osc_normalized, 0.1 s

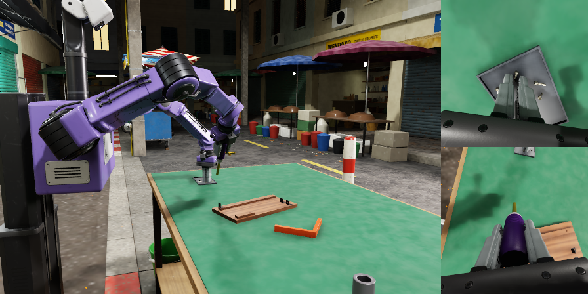R 520 126 999, 0 64 -77, 91 31 26, 32. L 532 559 778, 0 0 -100, -85 53 0, 9. Base. Camera 268 -1093 1203, 20 97 -15, 98 -20 0

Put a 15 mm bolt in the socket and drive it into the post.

[0.000, 0.000, 0.000, 0.000, 0.000, 0.000, 0.54, 0.005, -0.004, 0.000, -0.001, 0.002, 0.013, 0.80, 0.000, 0.000, 0.000]
